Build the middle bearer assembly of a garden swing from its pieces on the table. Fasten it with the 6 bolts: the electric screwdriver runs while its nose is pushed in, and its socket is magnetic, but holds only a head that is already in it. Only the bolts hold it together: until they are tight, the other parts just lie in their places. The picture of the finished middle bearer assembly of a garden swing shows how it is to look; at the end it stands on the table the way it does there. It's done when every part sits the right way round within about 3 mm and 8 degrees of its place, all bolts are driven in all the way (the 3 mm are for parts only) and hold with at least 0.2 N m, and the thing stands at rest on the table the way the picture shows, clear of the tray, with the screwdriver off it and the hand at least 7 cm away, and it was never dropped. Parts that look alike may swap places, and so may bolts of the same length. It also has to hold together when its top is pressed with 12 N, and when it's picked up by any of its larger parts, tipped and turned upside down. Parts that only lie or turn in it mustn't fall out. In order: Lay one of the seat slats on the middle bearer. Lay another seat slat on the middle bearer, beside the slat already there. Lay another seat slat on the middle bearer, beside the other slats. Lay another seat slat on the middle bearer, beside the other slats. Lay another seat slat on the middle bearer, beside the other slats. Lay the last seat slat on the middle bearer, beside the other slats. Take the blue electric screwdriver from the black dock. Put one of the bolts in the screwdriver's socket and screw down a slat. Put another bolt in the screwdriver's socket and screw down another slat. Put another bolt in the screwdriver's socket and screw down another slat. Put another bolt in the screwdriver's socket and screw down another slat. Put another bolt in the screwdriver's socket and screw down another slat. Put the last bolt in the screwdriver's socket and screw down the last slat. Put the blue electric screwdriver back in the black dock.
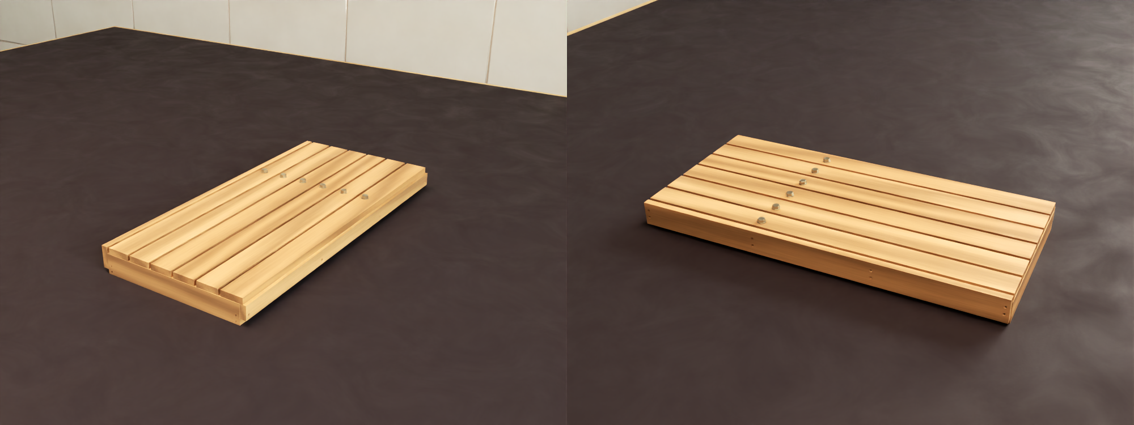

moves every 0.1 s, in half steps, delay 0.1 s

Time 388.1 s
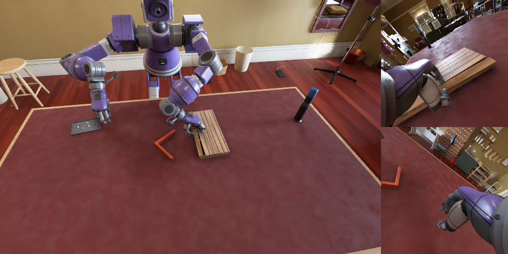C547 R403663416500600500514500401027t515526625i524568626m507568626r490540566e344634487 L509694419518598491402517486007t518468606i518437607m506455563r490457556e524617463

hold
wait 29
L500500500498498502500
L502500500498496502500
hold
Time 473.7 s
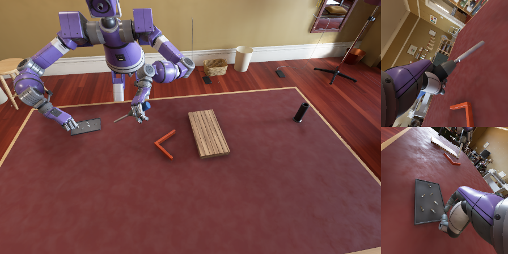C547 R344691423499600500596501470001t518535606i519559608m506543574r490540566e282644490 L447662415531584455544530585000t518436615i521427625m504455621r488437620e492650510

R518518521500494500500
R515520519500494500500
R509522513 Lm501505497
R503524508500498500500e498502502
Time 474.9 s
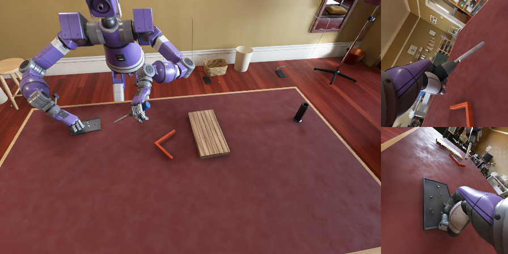C547 R348699428500600499597499475000t518536606i519558607m506543574r490540566e282647492 L447662415531584454544530585000t518436614i521427625m505455622r488437620e492650510

Rm500500497r500500497
Rt500503499m500500497r500500497 Lm499505497
Rt500496503i499503503m500500502r500500503
Ri499504503m500500502
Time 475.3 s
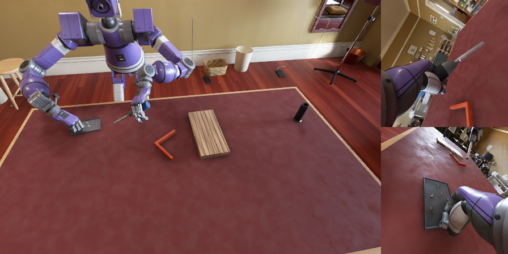C547 R348699428500600499597500475000t518540604i519555605m506543570r490540562e282647492 L447662415531584455544530585000t521436615i522427625m507456621r488437620e492650510

Rt499495503i498505504
Rt499495503i498505504m500500502 Lt499483488
R498508502t500502502i500499503m500501502
R498506502t500503501i500498502
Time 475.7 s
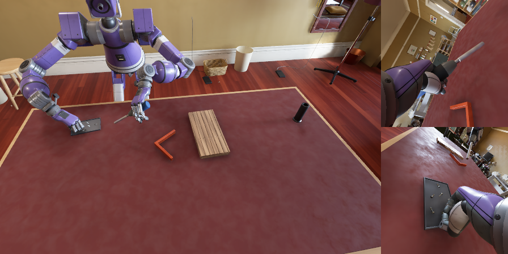C547 R348699428500600499597500475000t517538605i519555606m506543573r490540566e282647492 L447662415531584454544530585000t521436615i522427625m506456620r488437620e492650510

Rt500504501i500497502
Rt500502500i500498501
Rt500501499i500499500 Lm499504498
Rt501504497i501497498m500500497r500500497 Lt499483488
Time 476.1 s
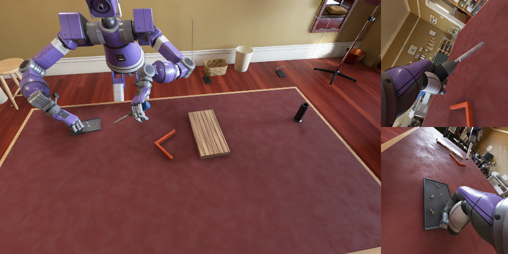C547 R348698428500600499597500475000t517540607i519554608m506544574r490540566e282647492 L447662415531584454544530585000t521436615i522427625m506456620r488437620e492650510

Rt501505497i501496498
R498504502m500500497r500500497
R498502504m500500497r500500497
R498498502m500500497
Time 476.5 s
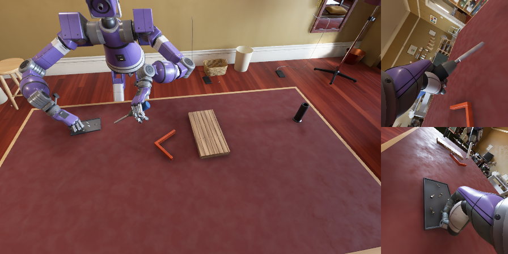C547 R348699428499600499597500475000t518540606i519554607m506544570r490540563e282647492 L447662415531584455544530585000t521436615i522427625m506456620r488437620e492650510

R498492500i500495498m500500497r500500497 Lt498483488
R500486500t500504498i500497499m500500497r500500497
R502480502m500500497r500501498
R502476502i501496498m500501498
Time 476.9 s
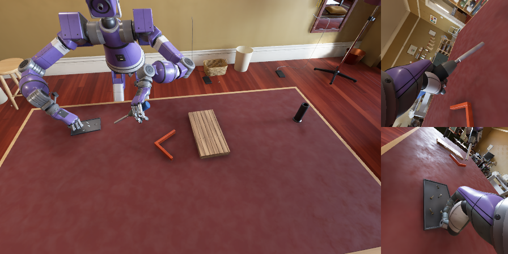C547 R348697428499600499597501475000t518541606i519553608m506544566r490541559e282646492 L447662415531584455544530585000t520436615i522427625m506456620r488437620e492650510

R500478502t501505497i501495497m500501498r500501499
Rt501506497i501494497r500501498
Rm500500498 Lm499503499
Rr500501499
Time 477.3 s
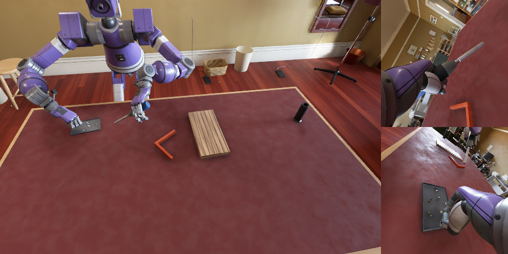C547 R348693429499600499597501475000t518541606i519553608m506545564r490542557e281645492 L447662415531584455544530585000t520436615i522427625m506456620r488437620e492650510

hold
Li500505499
R504494500500502500500r500501499
R512486497500508500500
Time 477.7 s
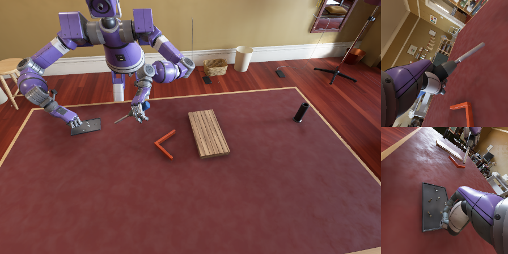C547 R348693429499600500597501474000t518541606i519553608m506545563r490543556e281645492 L447662415531584455544530585000t519436614i522428625m506456621r488437620e492650510

R524482494500516500500
R541486491500526500500i501494496
R553490488500534500500 Li500504500
R553490490500536500500
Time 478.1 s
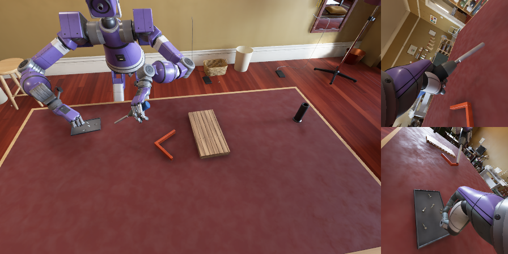C547 R355690427499600500592501460000t518541606i519553608m506545563r490544555e283645490 L447662415531584455544530585000t519436614i522428625m506456621r488437620e492650510

R553488490498536500500
R553486486498538500500
R553486486500538500500
R553488490500536500500
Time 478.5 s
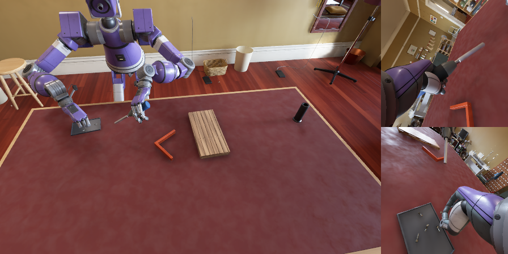C547 R367687424499600500577501436000t518541606i519553608m506545563r490544555e289649485 L447662415531584455544530585000t519436614i522427625m506456621r488437620e492650510

R554488492500536496500
R549488490499534492500 Li500505500
R545490491501530486500
R536492493504524478500t500505497
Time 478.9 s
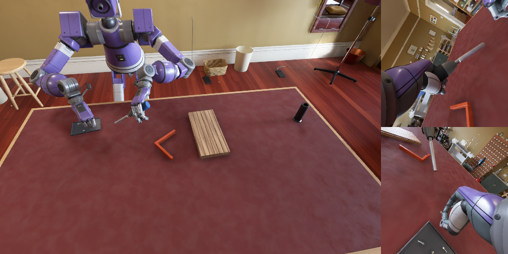C547 R378684422503600500557498418000t518541606i519553608m506545563r490544555e299654479 L447662415531584455544530585000t519436614i522427625m506456621r488437620e492650510

R530494496504522472500
R528492494504520470500
R530492496506520469500e507518512
R530494496508520469500 Lm499503499
